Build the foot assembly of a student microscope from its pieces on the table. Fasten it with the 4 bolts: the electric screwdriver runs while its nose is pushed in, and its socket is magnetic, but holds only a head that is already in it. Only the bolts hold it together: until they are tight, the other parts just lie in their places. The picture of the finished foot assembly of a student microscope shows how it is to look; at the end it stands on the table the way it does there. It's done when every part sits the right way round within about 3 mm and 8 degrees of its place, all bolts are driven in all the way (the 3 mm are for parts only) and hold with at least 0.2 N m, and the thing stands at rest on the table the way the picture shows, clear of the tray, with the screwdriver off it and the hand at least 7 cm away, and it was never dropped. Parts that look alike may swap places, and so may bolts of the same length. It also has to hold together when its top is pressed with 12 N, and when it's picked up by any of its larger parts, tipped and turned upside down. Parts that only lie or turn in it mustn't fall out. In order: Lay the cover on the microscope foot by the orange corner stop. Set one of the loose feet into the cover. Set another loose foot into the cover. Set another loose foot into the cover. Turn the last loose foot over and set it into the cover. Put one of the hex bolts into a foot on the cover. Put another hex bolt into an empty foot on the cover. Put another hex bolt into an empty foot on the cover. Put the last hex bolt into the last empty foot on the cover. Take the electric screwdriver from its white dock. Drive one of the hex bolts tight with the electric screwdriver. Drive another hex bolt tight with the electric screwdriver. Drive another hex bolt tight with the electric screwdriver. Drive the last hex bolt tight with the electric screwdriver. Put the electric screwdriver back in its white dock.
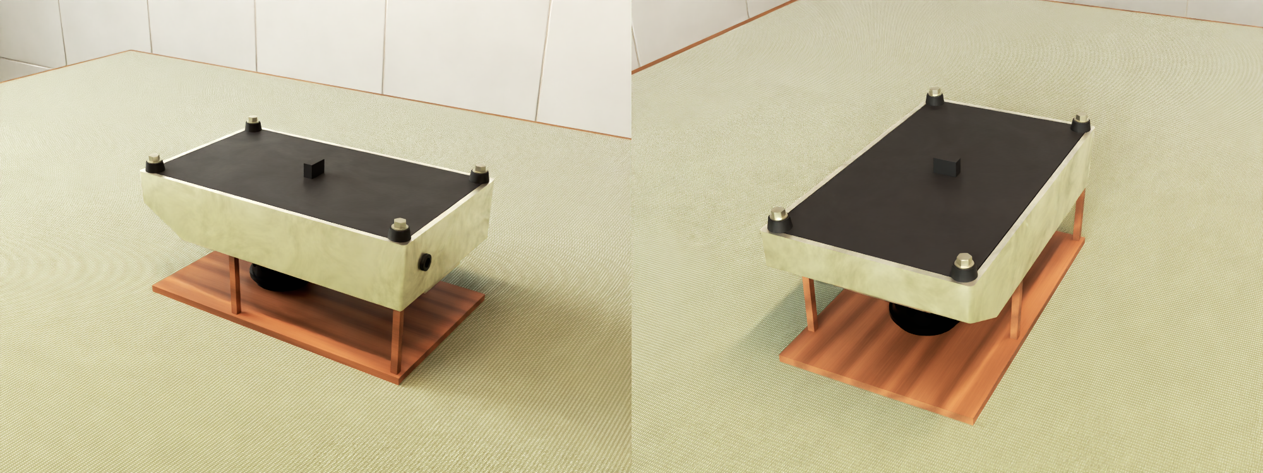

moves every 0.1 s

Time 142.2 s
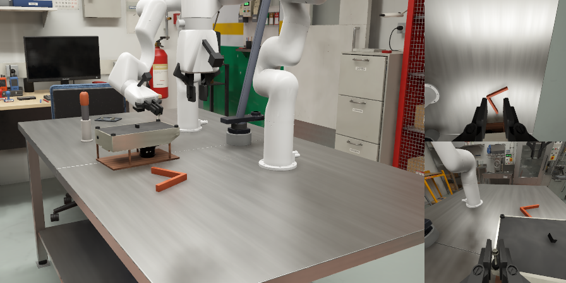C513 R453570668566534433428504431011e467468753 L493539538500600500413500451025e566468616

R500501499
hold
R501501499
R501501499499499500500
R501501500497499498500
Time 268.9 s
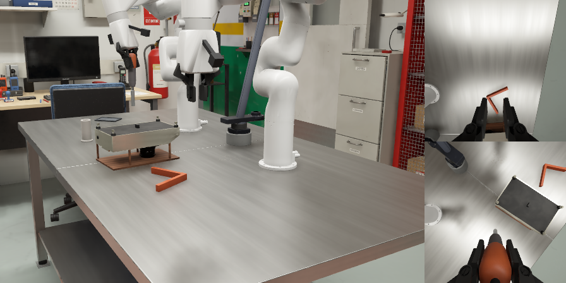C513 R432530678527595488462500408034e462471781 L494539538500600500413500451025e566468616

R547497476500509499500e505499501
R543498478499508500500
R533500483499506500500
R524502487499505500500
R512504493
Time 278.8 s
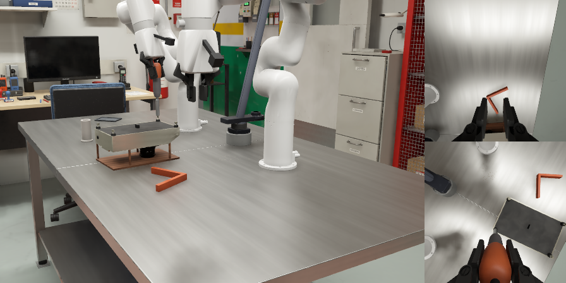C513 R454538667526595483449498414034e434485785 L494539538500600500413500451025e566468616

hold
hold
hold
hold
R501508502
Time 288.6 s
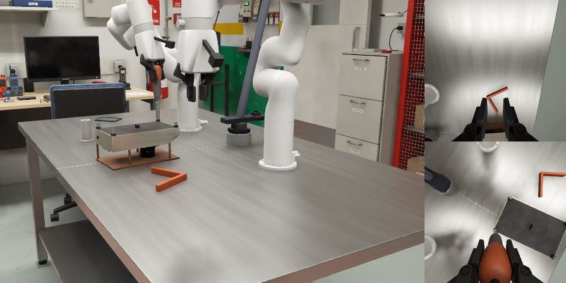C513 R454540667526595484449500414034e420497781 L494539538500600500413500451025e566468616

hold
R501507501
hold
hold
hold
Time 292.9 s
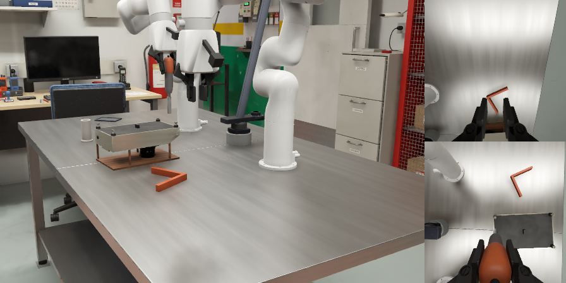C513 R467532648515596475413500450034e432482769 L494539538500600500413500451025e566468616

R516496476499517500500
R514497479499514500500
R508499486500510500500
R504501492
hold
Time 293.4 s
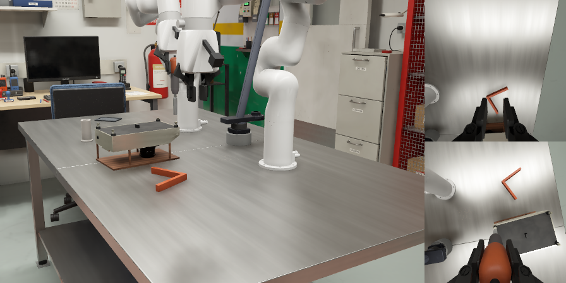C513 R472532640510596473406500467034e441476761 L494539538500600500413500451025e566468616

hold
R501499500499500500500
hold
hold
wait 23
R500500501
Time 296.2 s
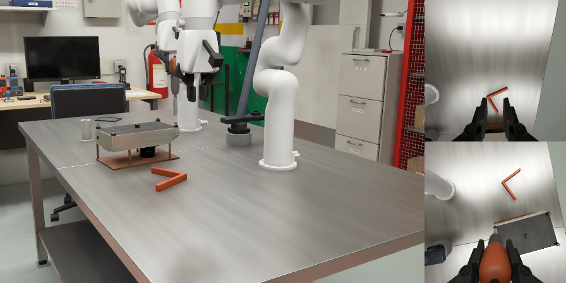C513 R472532640510595472406500467034e441476762 L494539538500600500413500451025e566468616

R500503501500500499500
R499506502499500499500
R498509503498500499500
R499508503498500499500
R500507502
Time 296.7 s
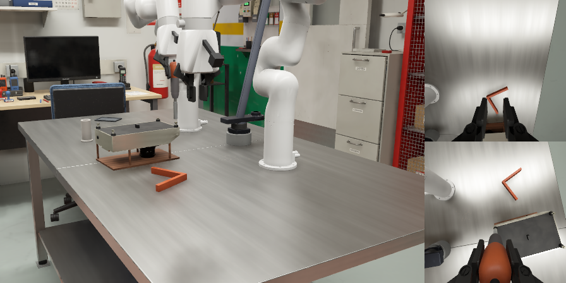C513 R471535641511595470406501467034e439477763 L494539538500600500413500451025e566468616

R500505501499500499500
R499504501
hold
R500500500
R501501500
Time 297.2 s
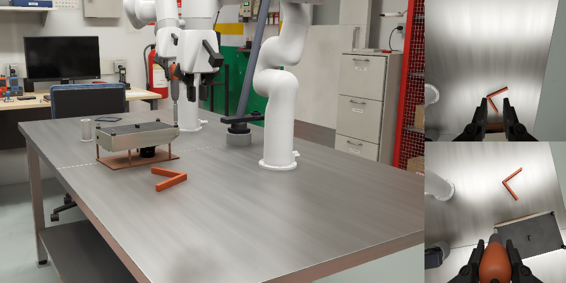C513 R471537641512594469406501467034e438478764 L494539538500600500413500451025e566468616

R500502500
hold
R500501501
R500502501
R500503502
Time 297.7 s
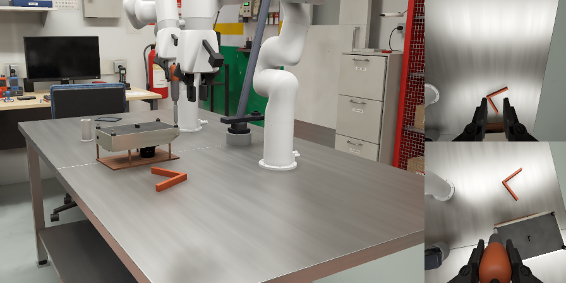C513 R471538641512594468406501467034e438478764 L494539538500600500413500451025e566468616

R500505502
R500506502
R500506502
hold
R499506502
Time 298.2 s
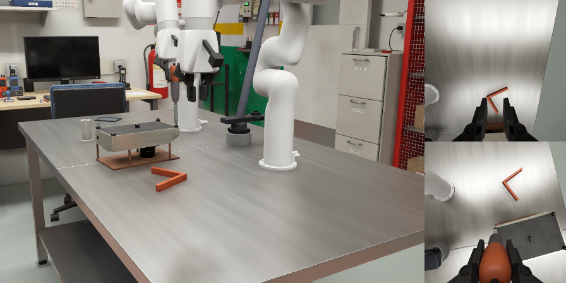C513 R471538642512594468406501467034e438478765 L494539538500600500413500451025e566468616

hold
hold
R500505501
R501504500503501501500
R502499496504501502500
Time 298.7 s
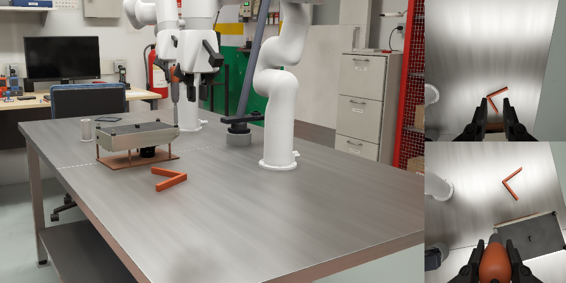C513 R471539641511594469406501467034e438478764 L494539538500600500413500451025e566468616

R503498494505500502500
hold
hold
hold
hold
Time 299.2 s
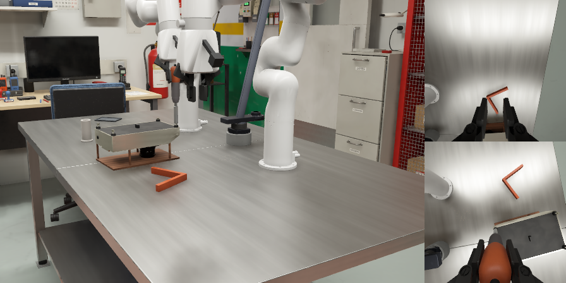C513 R472539640510596472406500467034e441476761 L494539538500600500413500451025e566468616

Re482511495
hold
R499499500
R501500500
R500502500
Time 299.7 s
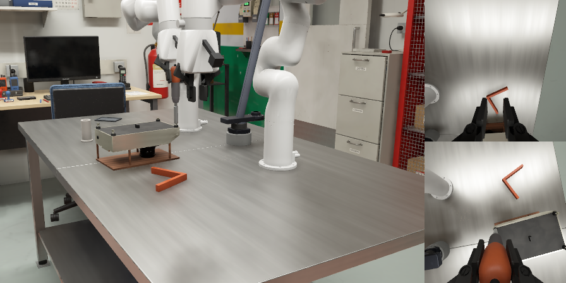C513 R472539640510596472406500467034e436479760 L494539538500600500413500451025e566468616

R500505500
R500507501
R500508502
hold
R499506502
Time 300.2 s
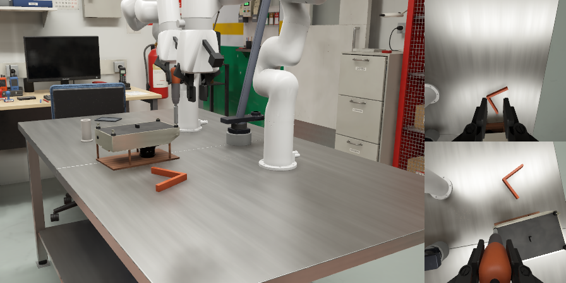C513 R472540640510596472406500467034e436479760 L494539538500600500413500451025e566468616

R499506502
hold
R500507502
hold
hold
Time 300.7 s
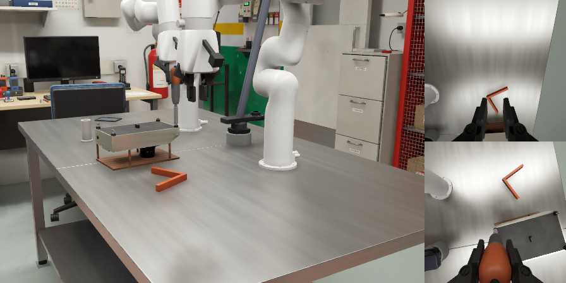C513 R472540640510595472406500467034e436479760 L494539538500600500413500451025e566468616

R499506502
R499507502
hold
R500507502
R500507502
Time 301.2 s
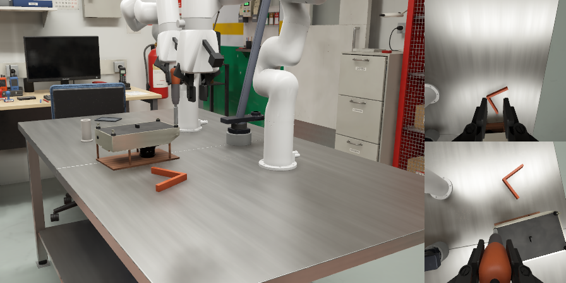C513 R472540640511595472406501467034e436479760 L494539538500600500413500451025e566468616

hold
R500507502
hold
R500508502
hold
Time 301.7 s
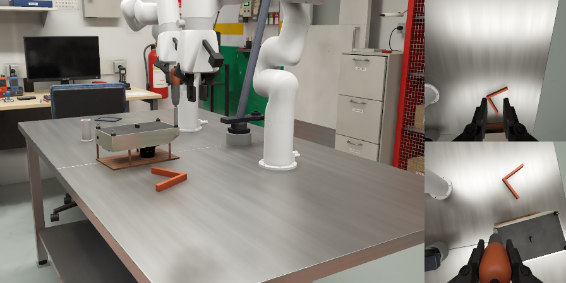C513 R472541640510595472406500467034e436479760 L494539538500600500413500451025e566468616

hold
hold
hold
R500507502
R500508502
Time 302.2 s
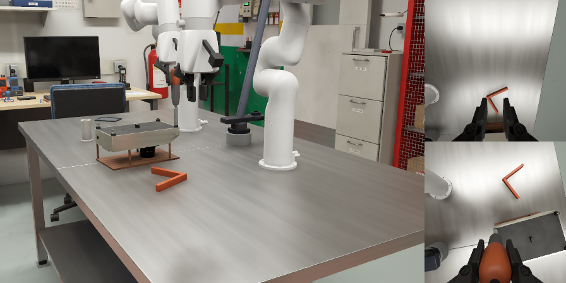C513 R472541640510595472406500467034e436479760 L494539538500600500413500451025e566468616

hold
hold
hold
hold
R499508502
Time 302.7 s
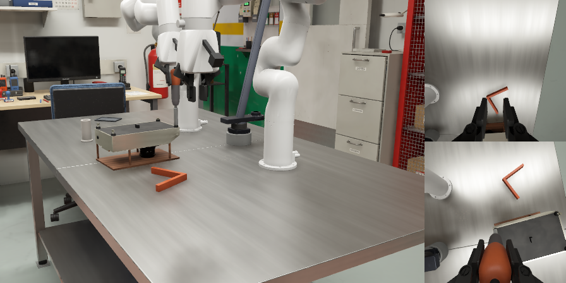C513 R472541640510595471406500467034e436479760 L494539538500600500413500451025e566468616

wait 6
R500508502
hold
hold
hold
hold
Re495503499
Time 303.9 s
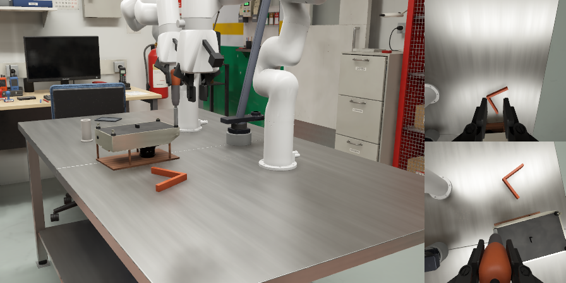C513 R472541640510595472406500467034e436479760 L494539538500600500413500451025e566468616

hold
hold
hold
hold
R500505502
R499502502
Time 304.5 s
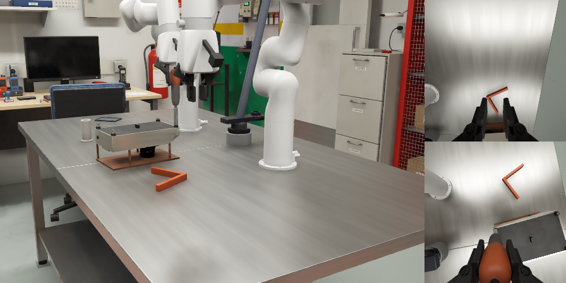C513 R472541640510595472406500467034e435480760 L494539538500600500413500451025e566468616

R498494501501501500500
R494488499501503500500
R482484490501508500500
R469483479501513501500
R462488473500516500500
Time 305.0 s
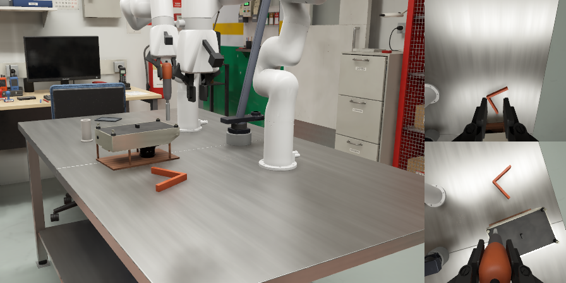C513 R463535635507596472402501479034e437478758 L494539538500600500413500451025e566468616

R458491472499517501500
R455492470499519501500
R457493470499519500500
R457494469499519500500e503504472
R457495470499518501500
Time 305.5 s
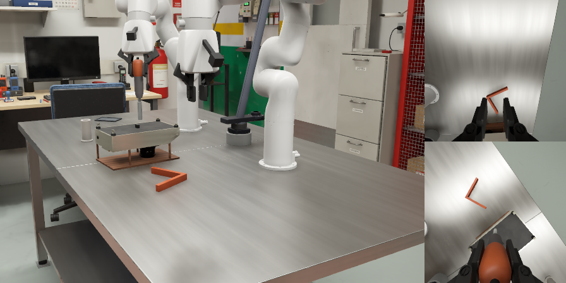C513 R441532619497596471401501512034e443477746 L493539538500600500413500451025e566468616

R459496471499518501500
R463496473499516501500
R469498478499513501500
R477500484500509501500
R487501490499505501500
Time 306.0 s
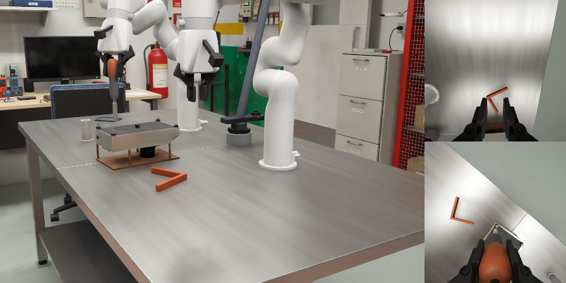C513 R425531608490595472406500534034e441483732 L494539538500600500413500451025e566468616

R494502495500502500500
hold
R500499499500500500500
hold
hold
R500500500
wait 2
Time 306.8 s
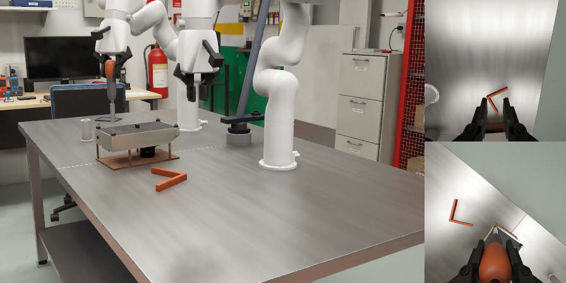C513 R424532607490595472406500535034e440485730 L494539538500600500413500451025e566468616

hold
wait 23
R499501499
R498504499500500499500
R497507499500500498500
R497508499
